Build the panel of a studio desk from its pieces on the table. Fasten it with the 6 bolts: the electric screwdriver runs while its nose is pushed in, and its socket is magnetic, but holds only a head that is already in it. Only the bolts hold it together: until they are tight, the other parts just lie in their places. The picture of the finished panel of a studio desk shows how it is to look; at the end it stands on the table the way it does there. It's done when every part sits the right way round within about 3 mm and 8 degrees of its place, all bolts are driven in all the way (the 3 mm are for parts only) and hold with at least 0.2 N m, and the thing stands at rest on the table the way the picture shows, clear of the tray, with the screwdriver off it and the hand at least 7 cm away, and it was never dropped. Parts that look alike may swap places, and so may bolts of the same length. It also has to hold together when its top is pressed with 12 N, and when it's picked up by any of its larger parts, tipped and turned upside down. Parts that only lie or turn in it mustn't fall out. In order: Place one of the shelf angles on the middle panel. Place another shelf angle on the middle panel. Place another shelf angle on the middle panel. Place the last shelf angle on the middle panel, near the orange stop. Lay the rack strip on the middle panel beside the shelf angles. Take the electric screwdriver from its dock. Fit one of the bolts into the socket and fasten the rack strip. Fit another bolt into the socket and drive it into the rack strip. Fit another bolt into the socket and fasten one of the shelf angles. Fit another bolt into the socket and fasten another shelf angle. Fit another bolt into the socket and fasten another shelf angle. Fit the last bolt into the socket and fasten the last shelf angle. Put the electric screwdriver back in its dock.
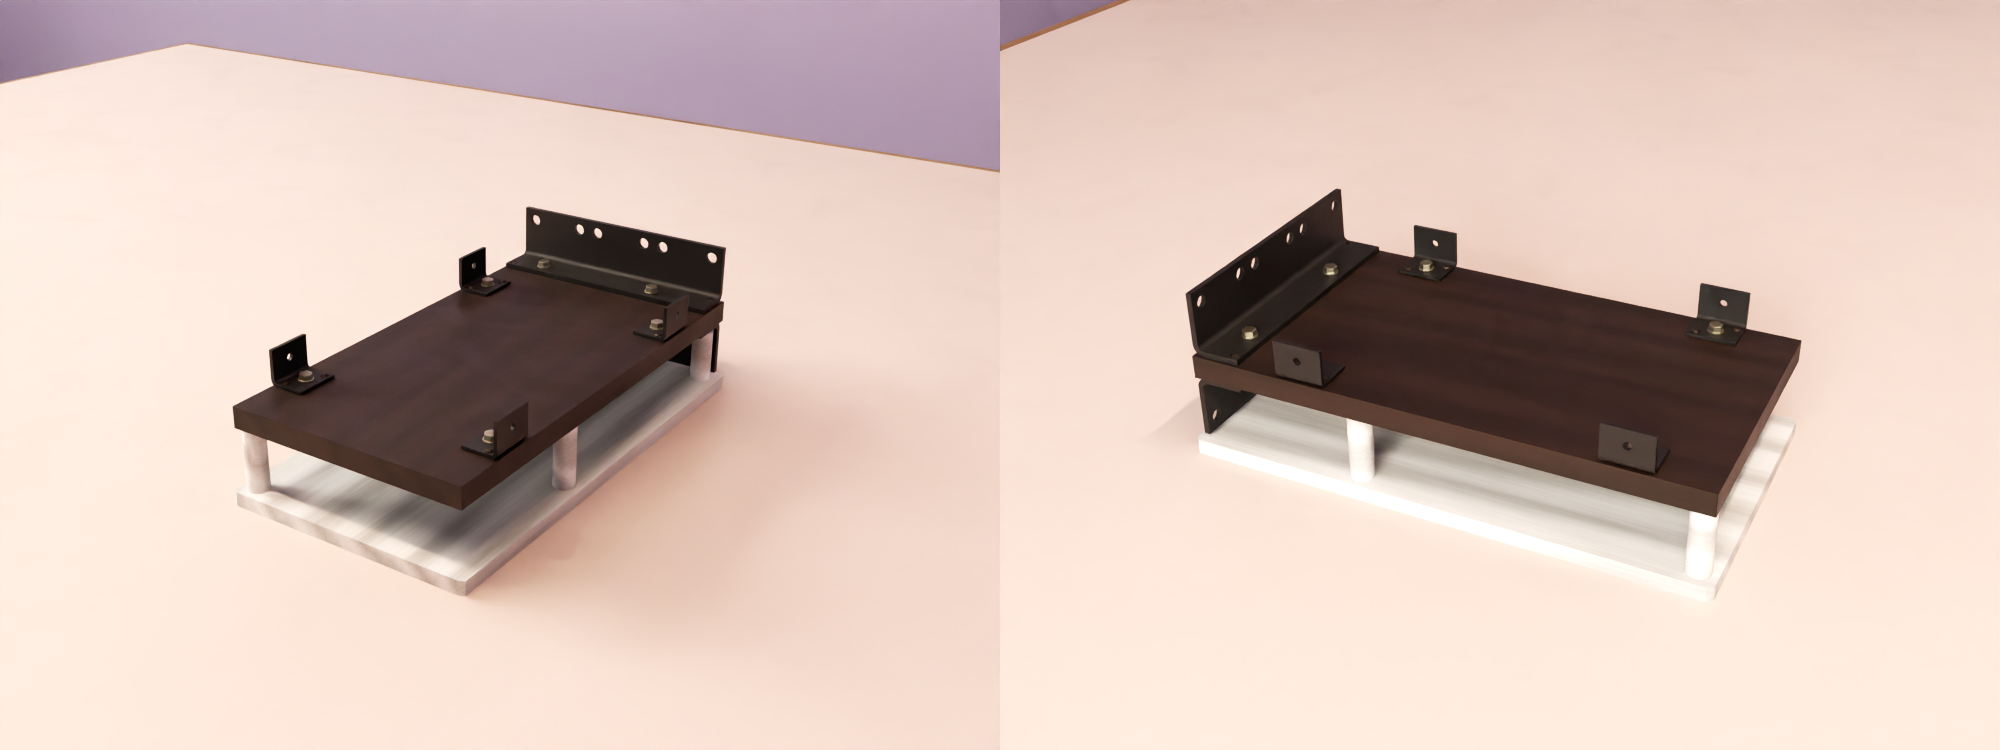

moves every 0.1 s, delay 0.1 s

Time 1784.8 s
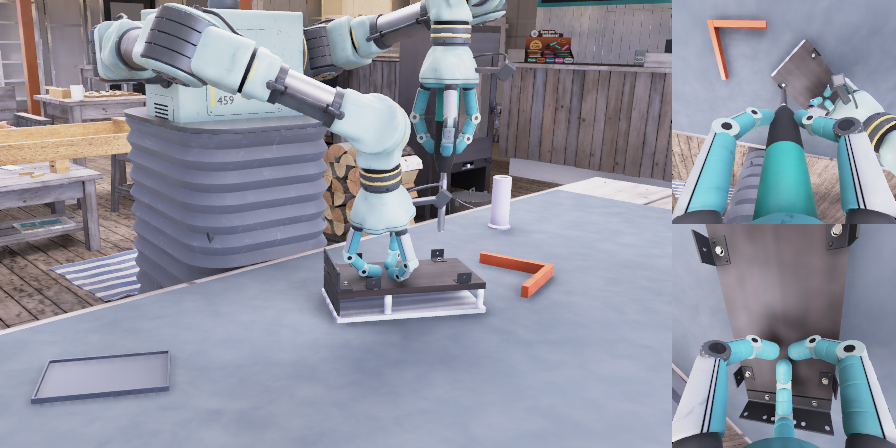C515 R520579491510597521461523411013t500485633i512507633m488507633e449496480 L543531508500600499493499400026t500521646i518490647m482489646e565474575

R498487500i508505504m490509507 L518470538m530519477
R497476500 L523483549
R493462499i500500499m494505503 L524493554
R487454496i495497497m504496496 L524497554
R475457489498500500500m507493494 L524498553
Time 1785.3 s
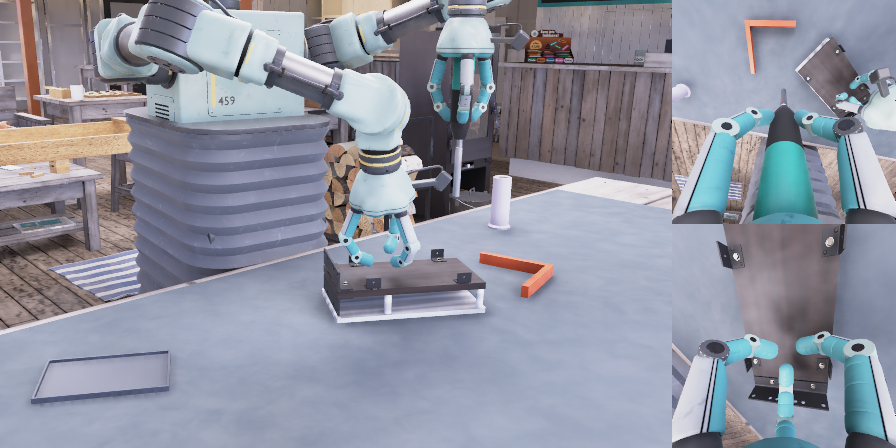C515 R519570490510597522461524411028t500484633i519512636m478516639e447491480 L552522526500600500493500400026t500521646i518490647m482489646e571467592

R463466482497500501500i496497498 L524499552m530519478
R454473476497500502500m504496497 L525500553
R450476473497500502500i499499499 L525501554
R450477472497500502500m501499499 L526501555
R450478473496500502500 L526500555
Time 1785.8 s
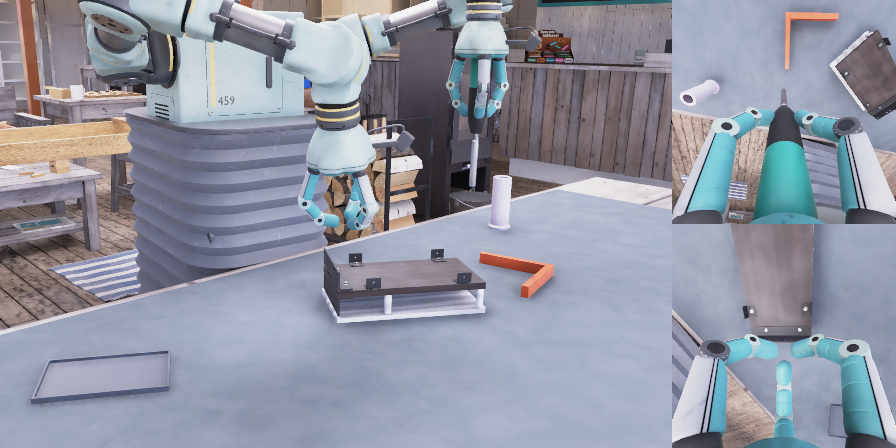C515 R502556481508598517461519410017t500484633i514508633m486508633e431479475 L564523550500600500493500400026t500521646i518490647m482489646e577470617

R451478473496500502500 L526499555
R451477473496500502500 L526498554
R452477473497500502500e463482501 L525499554
R452477473497500502500 L525499554
R452477473497500502500 L525499554
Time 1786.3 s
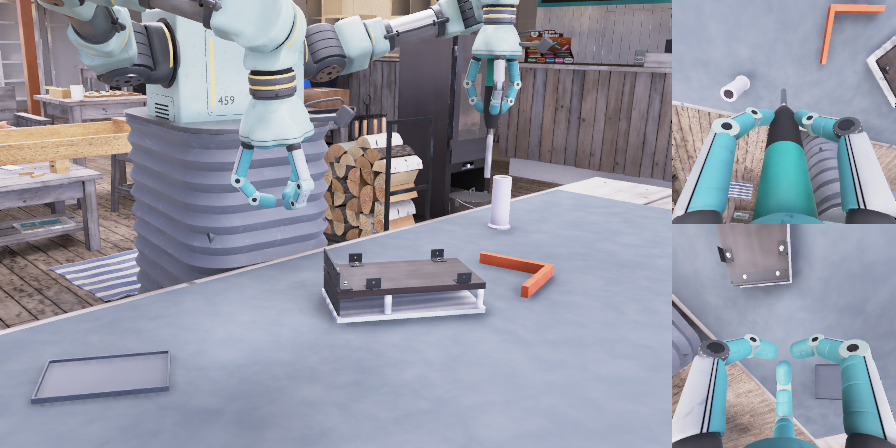C515 R480547468506599512460513409017t500484633i514508633m486508633e411471473 L576523575500600499493499400026t500521646i518490647m482489646e577476642

R452476472496500502500 L526498554
R451477473496500503500 L525498552m530520478
R450477474496500503500e464496505 L523498548
R450477475496500502500 L517499537
R450478474496500502500e464502505 L512498525
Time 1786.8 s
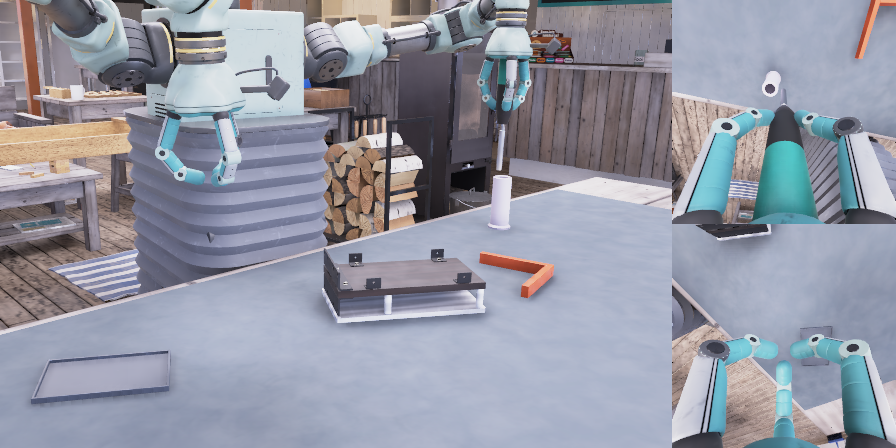C515 R459536456503600506460507409017t500484633i514508633m486508633e393465476 L588524598499600499493499400026t500521646i518490646m482489646e573486662

R452479474496500502500e469503505 L505497513
R456481475497500502500
R465485481498500502500
R475488488e488502503
R486493495499500501500
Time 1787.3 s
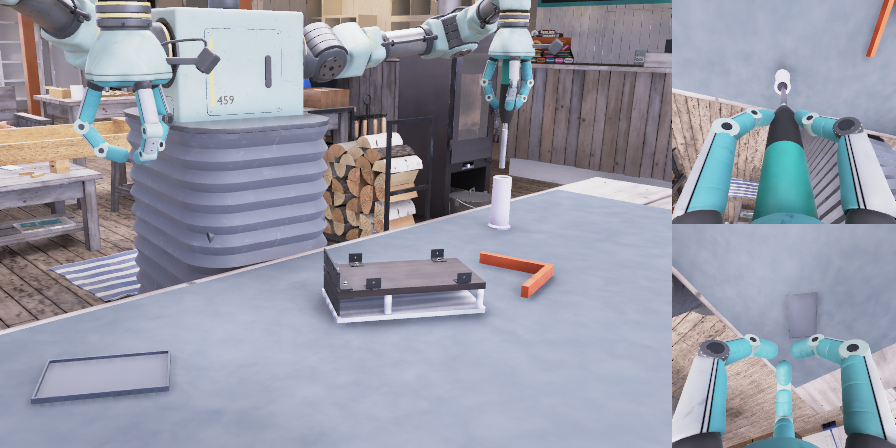C515 R440528445501600502460502408017t500484633i514508633m486508633e378465479 L590524602500600500493500400026t500521646i518490646m482489646e571490666

hold
hold
hold
hold
hold
hold
Lt500475487
Li469518478
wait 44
Lm530520477
hold
hold
hold
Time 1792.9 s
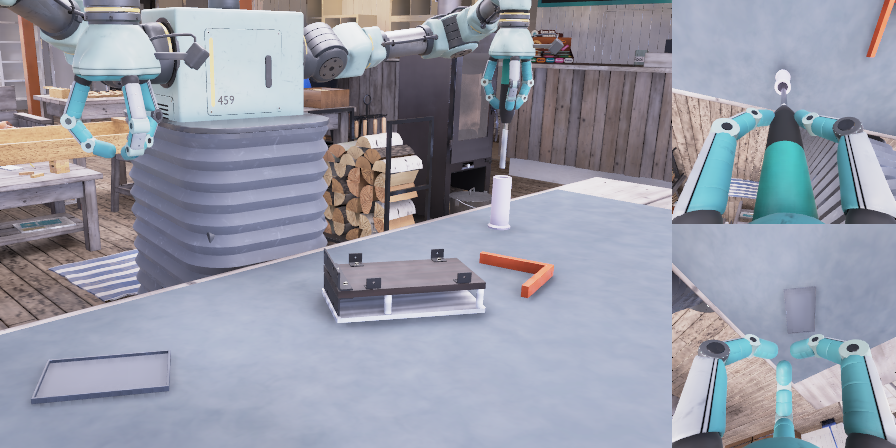C515 R438527444500600501460501408017t500484633i514508633m486508633e376466479 L590524602500600500493500400026t500521646i518490646m482489646e571490666

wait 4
L500499501
L501504501
L502512501
L502522500
L501529500i470519478
L500534501499500500500
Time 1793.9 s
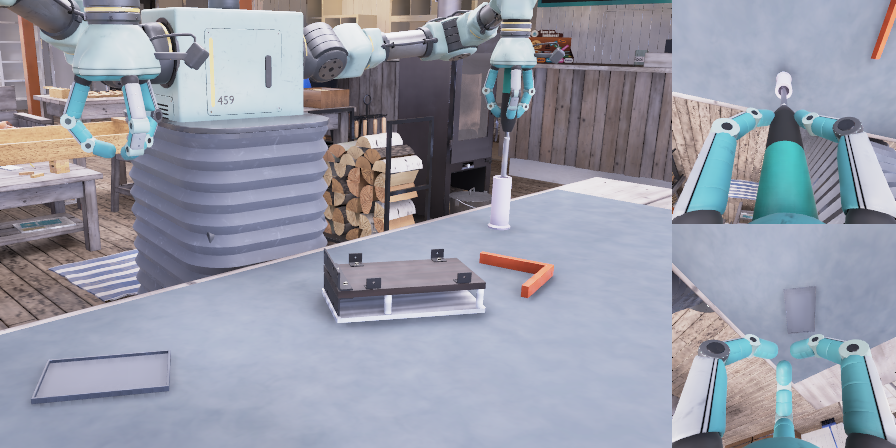C515 R438527444500600501460501408017t500484633i514508633m486508633e376466479 L591530602500600500493500400026t500521646i518490646m482490646e571491666

L499536501
L498537501
L498535501
L498529501
L498522501
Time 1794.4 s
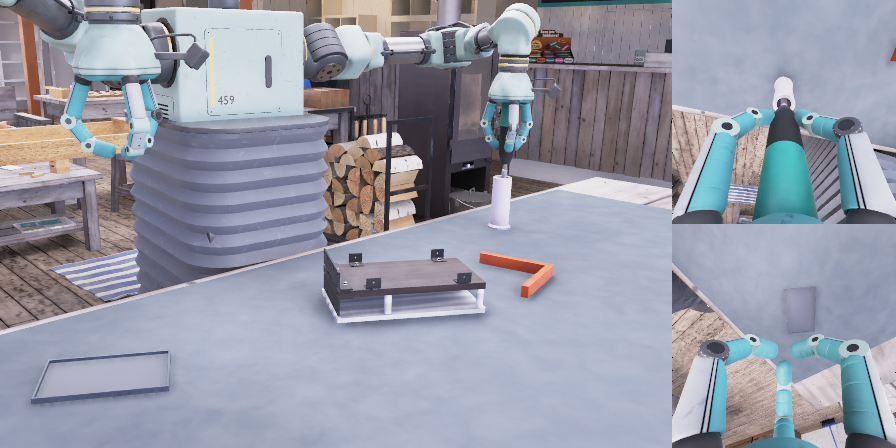C515 R438527444500600501460501408017t500484633i514508633m486508633e376466479 L591547603500600500493500400026t500522646i518490646m482489646e570497669

L498515501
L498511501
L498508501
L498506500
hold
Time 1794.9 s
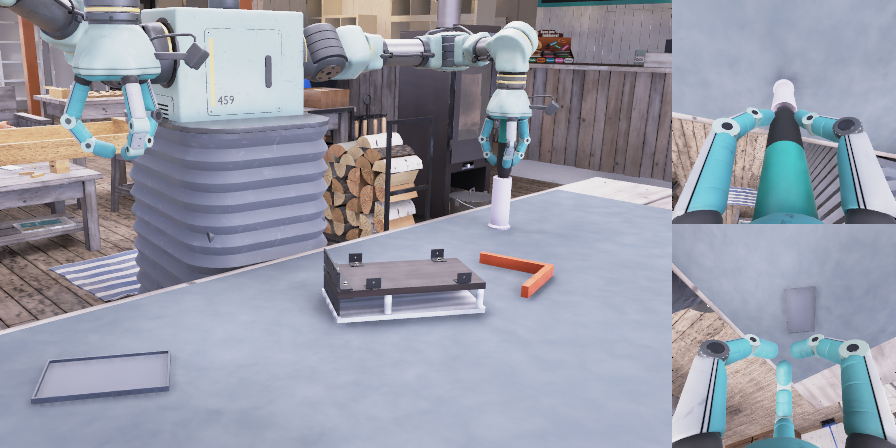C515 R438527444500600501460501408017t500484633i514508633m486508633e376466479 L591554603500600499493499400026t500522646i518490646m482489646e570499670

L500501500t500484493i480512488m520513488
Lt500497499i496502499m504503499
Lt500501500i501500500m499500500
R499499500 Lt500503500i502499500m498499500
Lt500504499i503499499m498499499
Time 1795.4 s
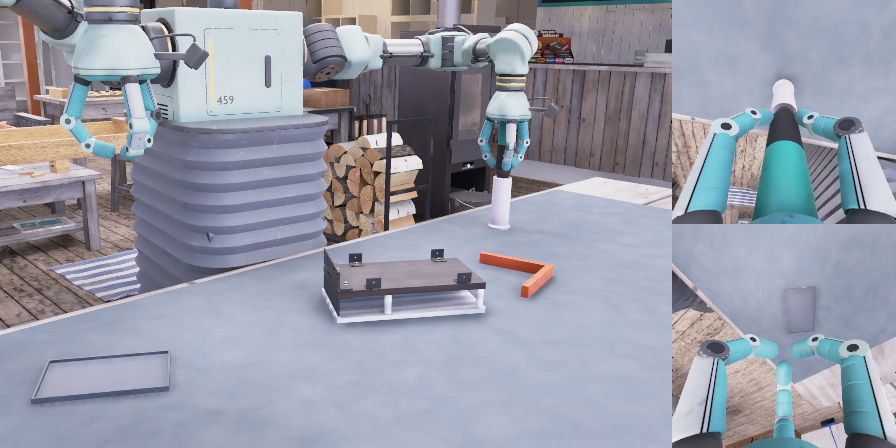C515 R438527444500600501460501408017t500484633i514508633m486508633e376466479 L591555603500600499493499400030t500523646i519488647m479488647e570499670

Lt500506500i507497500m495498500
Lt500514500i514493499m487493499
Lt500519501i518490500m480489499
Lm486492500
hold
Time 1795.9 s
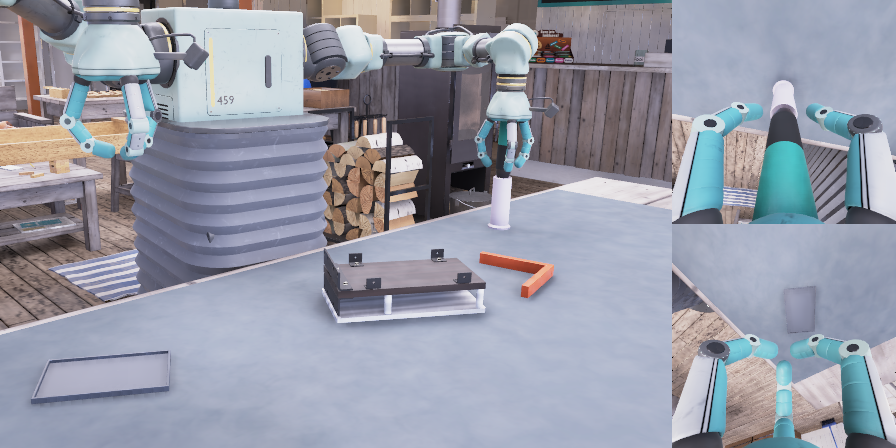C515 R438527444500600501460501408017t500484633i514508633m486508633e376466479 L591555603500600499493499400064t500540647i534481647m464480646e570499670

hold
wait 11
L499495500
L499489500
L499477500
L499465501
